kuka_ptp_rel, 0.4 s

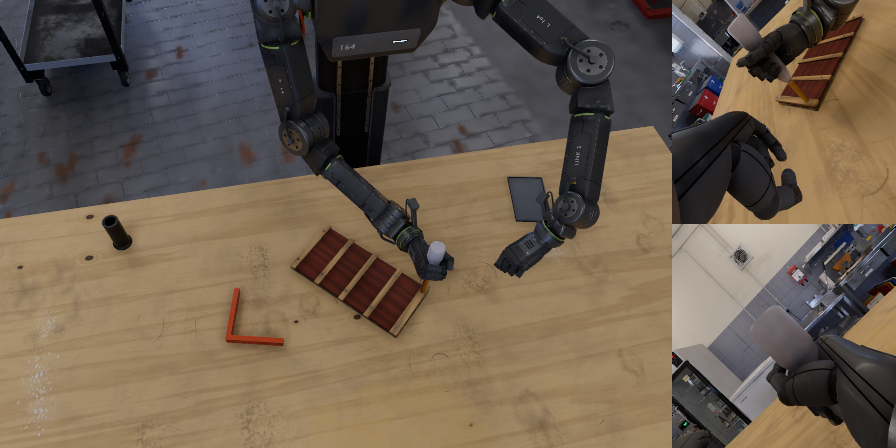R joints 18 -3 -44 59 51 28 47, 574 95 174, 52 85 5, 84 -52 12, 0, tips 31 55 85, 17 30 59, 5 29 59, -7 26 56, -18 24 54. L joints 73 42 -106 62 -46 44 100, 564 231 125, 0 0 -100, -26 97 0, 4, tips 15 -27 90, 15 -52 92, 5 -36 62, -9 -34 56, -18 -33 50. Torso joints 829. Base. Camera 1076 -270 1200, -54 11 -84, 18 98 1

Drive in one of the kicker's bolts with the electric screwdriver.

R: PTP_REL {A1 0.21, A2 -0.02, A3 -0.15, A4 -0.41, A5 -0.07, A6 0.20, A7 0.31}
L: GRIP(4.5)
